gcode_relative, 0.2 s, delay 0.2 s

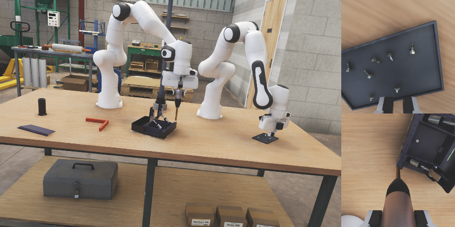R 399 108 222, 0 0 -100, -2 -100 0, 37. L 406 672 38, 0 0 -100, -45 89 0, 11. Camera 1781 46 527, -95 2 -30, -1 99 10

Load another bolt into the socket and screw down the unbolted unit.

T1 G91 G1 X-0.1 Y-1.1 Z-1.5 A0.0 B0.0 C0.0 S27.2
T2 G91 G1 X0.1 Y0.0 Z0.0
